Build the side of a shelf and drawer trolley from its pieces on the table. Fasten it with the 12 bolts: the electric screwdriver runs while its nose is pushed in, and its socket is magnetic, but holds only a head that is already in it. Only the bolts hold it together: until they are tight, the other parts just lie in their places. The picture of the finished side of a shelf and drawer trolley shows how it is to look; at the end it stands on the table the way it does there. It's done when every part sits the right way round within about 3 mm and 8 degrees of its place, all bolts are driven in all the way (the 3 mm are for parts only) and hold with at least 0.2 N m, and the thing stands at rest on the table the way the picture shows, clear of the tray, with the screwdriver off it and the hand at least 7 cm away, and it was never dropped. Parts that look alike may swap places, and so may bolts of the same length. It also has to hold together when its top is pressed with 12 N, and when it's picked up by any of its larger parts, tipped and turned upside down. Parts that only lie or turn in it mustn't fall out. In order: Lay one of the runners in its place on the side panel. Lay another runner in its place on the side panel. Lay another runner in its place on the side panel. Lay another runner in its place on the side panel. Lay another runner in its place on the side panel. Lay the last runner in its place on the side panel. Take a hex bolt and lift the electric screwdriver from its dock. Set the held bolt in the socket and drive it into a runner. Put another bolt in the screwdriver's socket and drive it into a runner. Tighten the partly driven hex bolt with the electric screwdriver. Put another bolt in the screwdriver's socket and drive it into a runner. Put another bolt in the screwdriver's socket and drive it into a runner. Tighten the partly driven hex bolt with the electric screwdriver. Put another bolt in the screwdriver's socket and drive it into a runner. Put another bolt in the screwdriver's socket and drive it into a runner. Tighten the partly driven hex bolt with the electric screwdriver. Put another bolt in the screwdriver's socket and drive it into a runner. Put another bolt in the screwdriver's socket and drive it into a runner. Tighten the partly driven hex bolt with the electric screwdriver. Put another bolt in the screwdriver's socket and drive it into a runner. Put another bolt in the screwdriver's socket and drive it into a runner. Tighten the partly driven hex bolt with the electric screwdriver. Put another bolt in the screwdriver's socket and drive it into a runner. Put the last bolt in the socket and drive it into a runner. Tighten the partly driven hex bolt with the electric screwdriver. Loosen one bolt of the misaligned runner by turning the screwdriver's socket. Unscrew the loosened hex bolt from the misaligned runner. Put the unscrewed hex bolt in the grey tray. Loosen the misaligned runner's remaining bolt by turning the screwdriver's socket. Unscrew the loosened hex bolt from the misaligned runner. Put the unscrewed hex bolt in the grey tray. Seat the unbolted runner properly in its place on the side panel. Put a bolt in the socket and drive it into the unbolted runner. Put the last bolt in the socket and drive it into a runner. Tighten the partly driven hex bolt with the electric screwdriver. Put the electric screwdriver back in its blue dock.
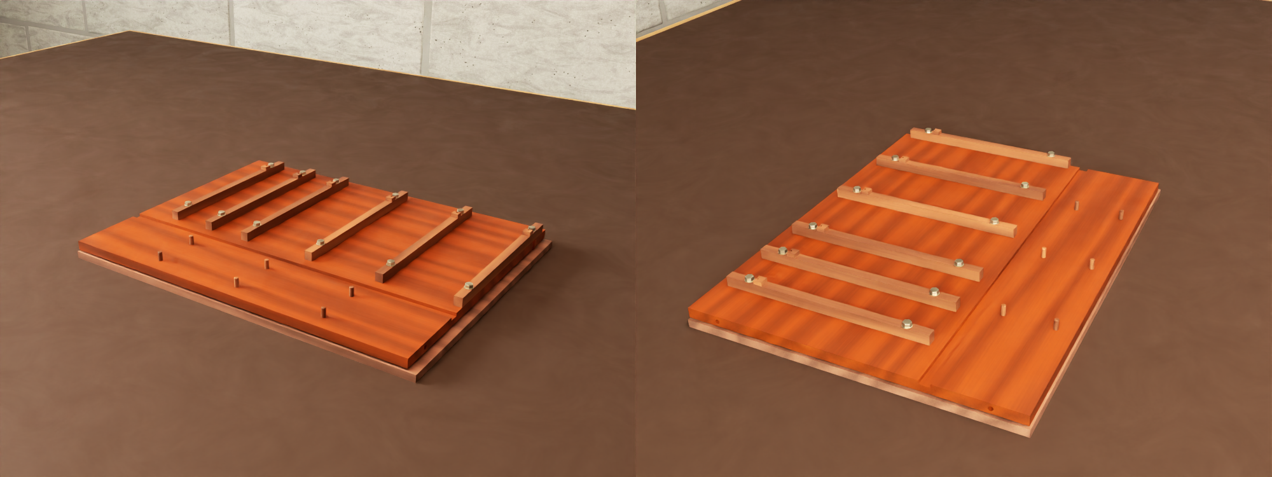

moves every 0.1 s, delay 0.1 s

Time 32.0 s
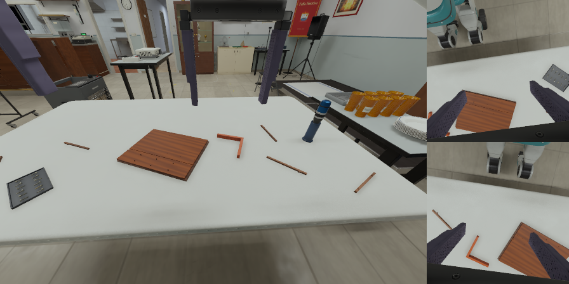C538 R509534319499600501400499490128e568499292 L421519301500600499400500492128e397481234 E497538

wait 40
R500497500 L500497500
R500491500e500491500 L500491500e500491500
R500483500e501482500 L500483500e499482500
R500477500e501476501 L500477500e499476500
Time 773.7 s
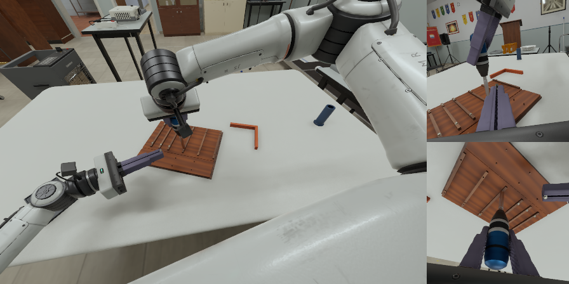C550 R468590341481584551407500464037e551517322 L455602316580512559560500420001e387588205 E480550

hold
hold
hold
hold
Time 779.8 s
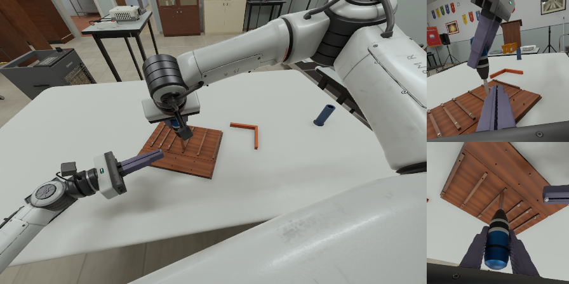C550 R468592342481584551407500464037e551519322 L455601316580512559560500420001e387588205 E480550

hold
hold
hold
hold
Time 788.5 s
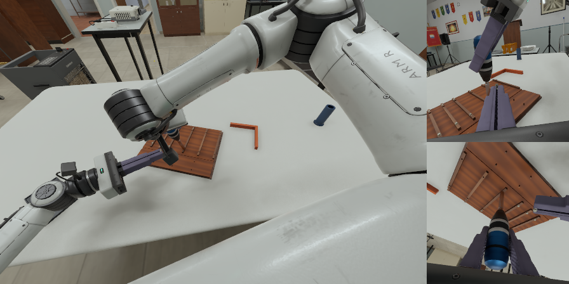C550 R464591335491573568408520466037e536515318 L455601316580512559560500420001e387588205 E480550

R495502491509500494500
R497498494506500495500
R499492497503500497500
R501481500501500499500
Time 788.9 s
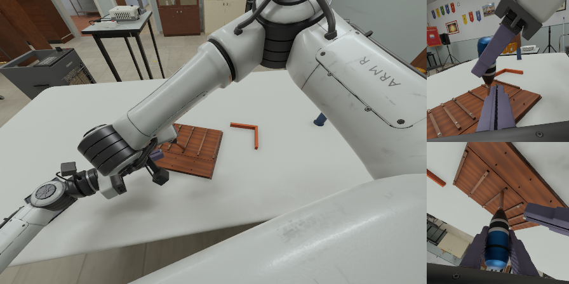C550 R462591331496565576410530469037e524515313 L455602316580512559560500420001e387588205 E480550

R500471500
R498465498499501502500
R497459495496503504500
R496460491492505505500
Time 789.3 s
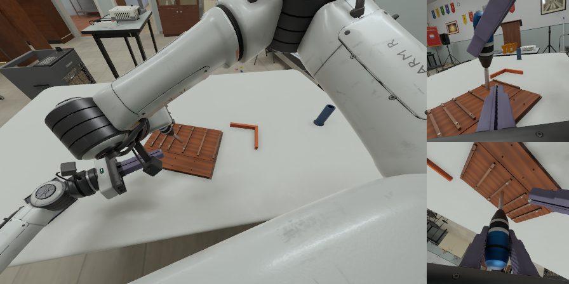C550 R462578331496566575409529470037e526510312 L455601316580512559560500420001e387588205 E480550

R494469488490506507500
R493478488489506509500
R492481489489507509500
R492484490489507509500
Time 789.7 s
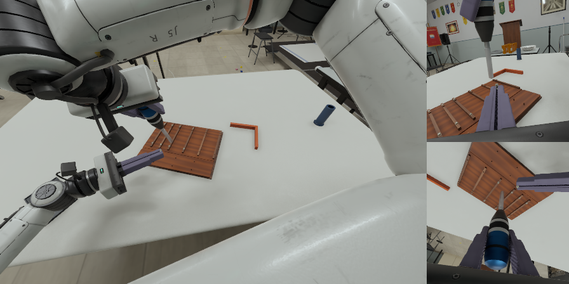C550 R459566325494577563404514474037e530505311 L455602316580512559560500420001e387588205 E480550

R493490491491505508500
R496499494493503505500
R498508497496502503500
R499510498
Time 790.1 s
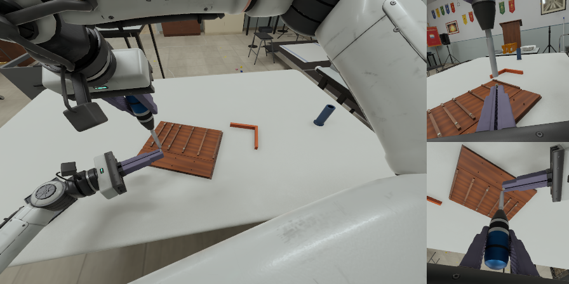C550 R457563322491584553402501481037e532505312 L455601316580512559560500420001e387588205 E480550

R499505499
hold
R500499500
hold
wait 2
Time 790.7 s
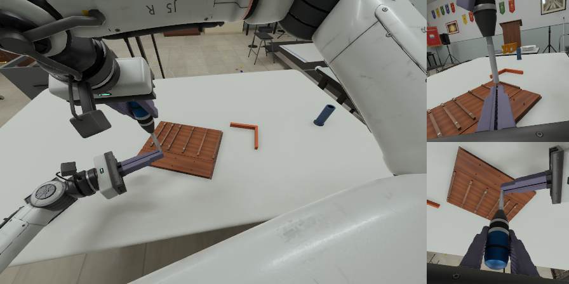C550 R456566321490584553402501481037e532506313 L455602316580512559560500420001e387588205 E480550

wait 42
R500501500
R500502501
R500502501500498500500
R500501500500496500500
R500501499500494500500
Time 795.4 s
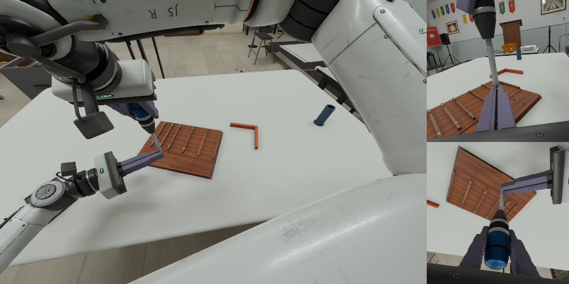C550 R456567322490584553402501480037e532507313 L455602316580512559560500420001e387588205 E480550

R499501499500490500500
R498501499500485500500
R498500499500483500500 L500498500
R498500498499482500500
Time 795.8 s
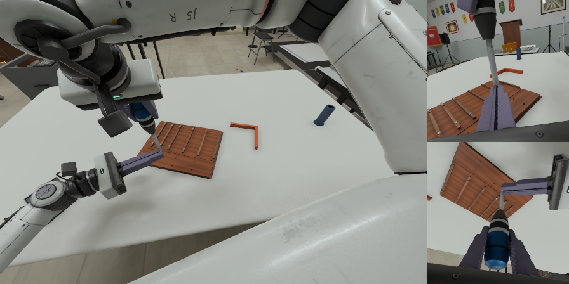C550 R456567322481584551406500465037e537508315 L455602316580512559560500420001e387588205 E480550

R498501498499481500500
R498501498500481500500
R498500498500482500500
R498500498500482500500
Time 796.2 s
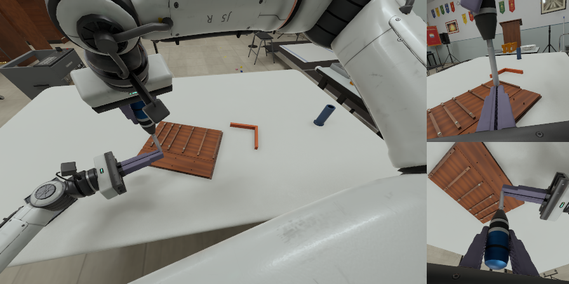C550 R455567321467584543420500439037e545511319 L455602316580512559560500420001e387588205 E480550

R498500498500481500500 L500499500501500499500
R498501498500481500500
R498501498500482500500
R498500498500482500500
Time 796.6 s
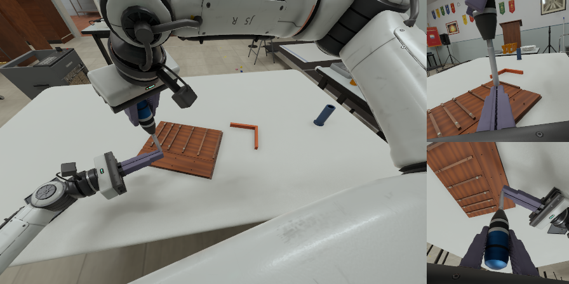C550 R454567321456584531441500419037e553515321 L455602316580512559560500420001e387589204 E480550

R498500498500482500500
R499500498500481500500
R499500497500481500500
R499500497500482500500
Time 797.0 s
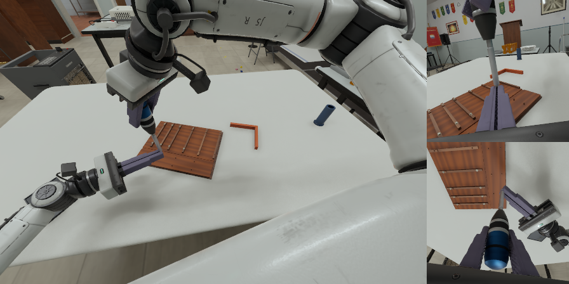C550 R453567320449584518466499406037e558520323 L455602316580511559560500420001e387589204 E480550

R499500497501483500500
R500500498500486501500
hold
R500500501501505500500
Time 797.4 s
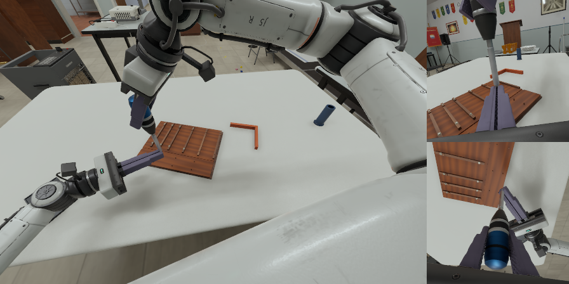C550 R453567320446584504491499400037e560524324 L455602316580511559560500420001e387589205 E480550

R499500501501510500500
hold
R500500500500502500500
hold
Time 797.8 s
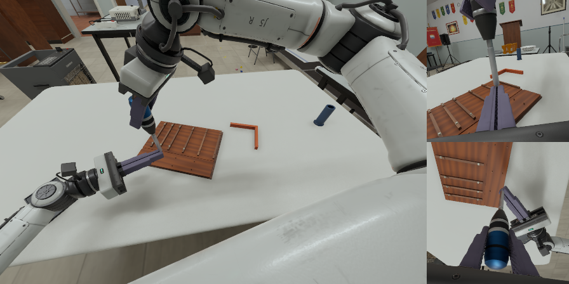C550 R453567320447584508484500401037e560523324 L455602316580511559560500420001e387589205 E480550

R500500500
hold
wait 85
R500498500
R500498501500501500500
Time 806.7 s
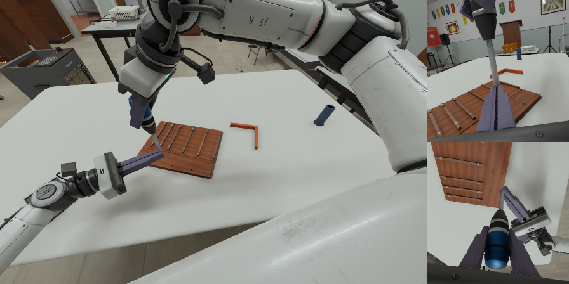C550 R453567320447584509483499401037e560523324 L455602316580511559560500420001e387589204 E480550

R500499501500502500500
R500500501500504500500
R500501501501506500500e500494498
R500501501501509500500
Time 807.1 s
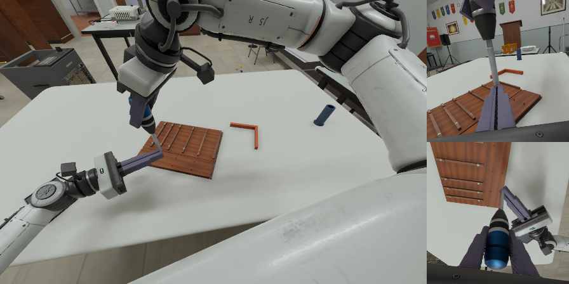C550 R453567320447584510480499402037e560523324 L455602316580511559560500420001e387589204 E480550

R501500502500514500500
R501500503500518500500
R501501503501519500500
R501500503501519500500
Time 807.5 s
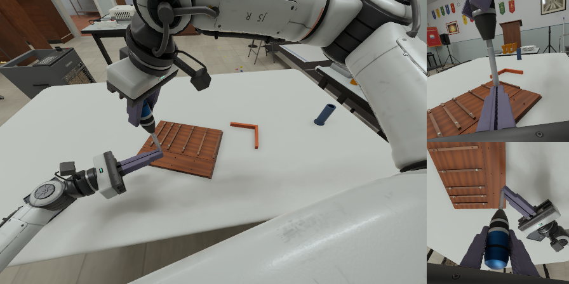C550 R453566321451584520460499408037e557518322 L455601316580512559560500420001e387588205 E480550

R502500503500518500500
R502500502500518500500
R502500502501519500500
R502500502501519500500
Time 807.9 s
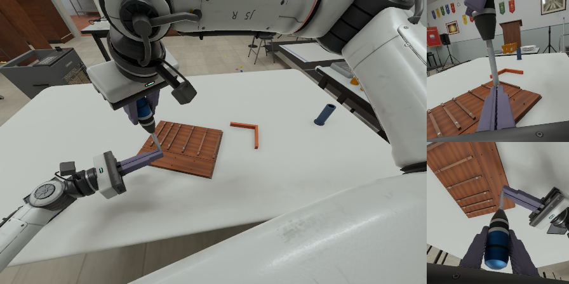C550 R454566321459585534436499423037e551513320 L455601316580512559560500420001e387588205 E480550

R502500502500518500500
R502500502500518500500
R502500501501519500500
R502500501501519500500
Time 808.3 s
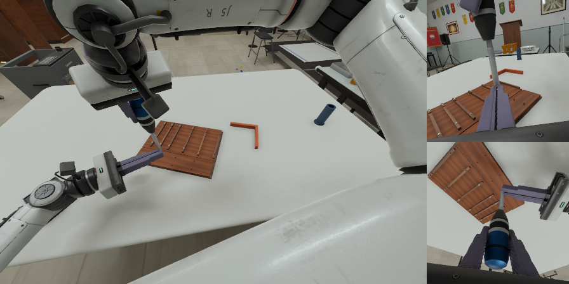C550 R455566322471585544416500445037e543509318 L455601316580511559560500420001e387588205 E480550

R503500501500518500500
R503499501500518500500
R503499500501518500500
R502499500501517500500
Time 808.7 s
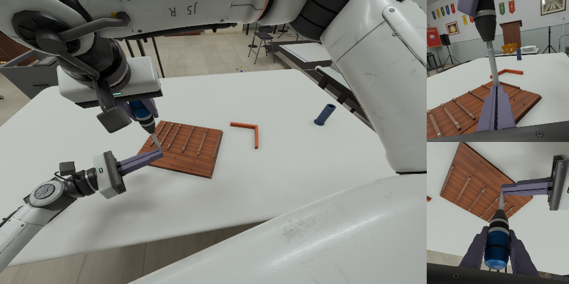C550 R456567322485585551404500471037e535507314 L455601316580511559560500420001e387588205 E480550

R502499500500514500500
hold
R500499500500495501500
R499499500500489501500
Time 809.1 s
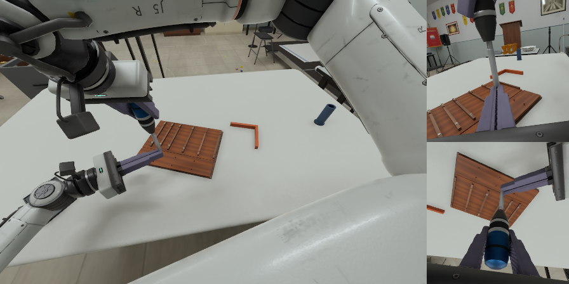C550 R457567322496585553400501491037e529506311 L455601316580511559560500420001e387588205 E480550

hold
hold
hold
hold
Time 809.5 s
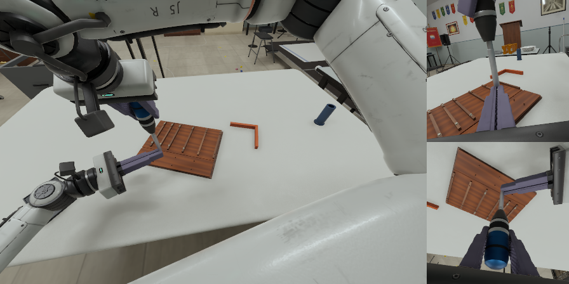C550 R457567322490585552402500481037e532506313 L455601316580511559560500420001e387588205 E480550

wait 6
R500499500501500500500
hold
hold
hold
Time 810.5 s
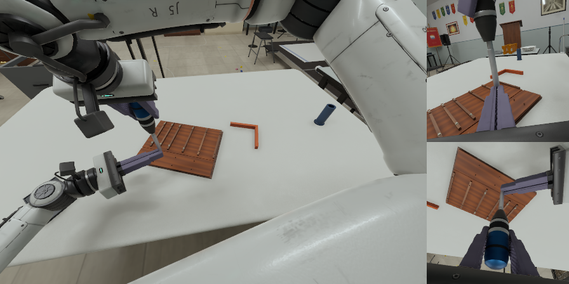C550 R457567322490585552402500481037e532506313 L455601316580511559560500420001e387588205 E480550

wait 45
L500500499500500500515
L500500499500500501511
hold
hold
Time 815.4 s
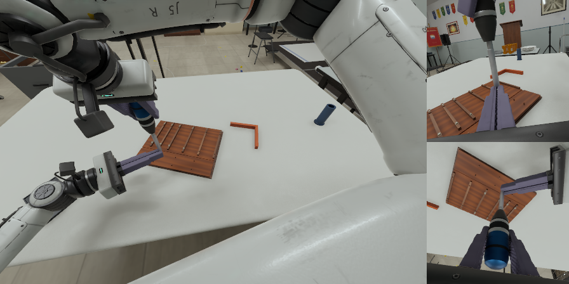C550 R457567322490585552402500481037e532506313 L455601316579512560560500420001e387588204 E480550

R500499499
R504498501 L496499497
R510497505 L490499492
R517501510500499500500 L484499489502501504500e493488489
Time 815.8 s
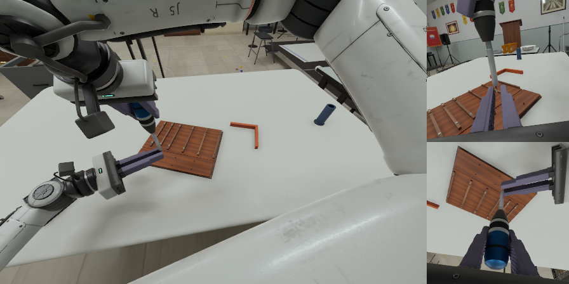C550 R457566322490584553402500481037e533506313 L455601315580512559560500420012e387588204 E480550

R523508513500498500500 L478500489504502509500
R530514516499497500500 L477501491506503512500
R535518518500496499500 L480503493507503514500
R536518518500496499500 L482503495508503516500
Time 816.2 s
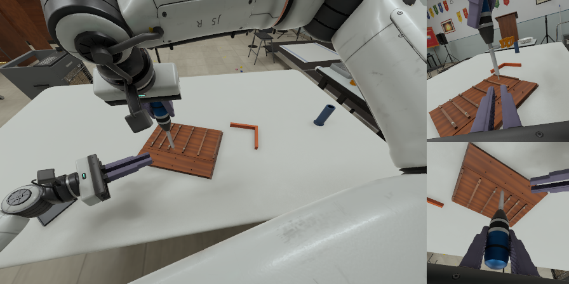C550 R467571329488584553402500478037e544509318 L446601311579518558557512419012e383583199 E480550

R534517518500497500500 L482504494508504516500
R528517515500497500500 L482504494507505516500
R521518511 L482504496507505516500
R512517506500499499500 L482504496507506516500
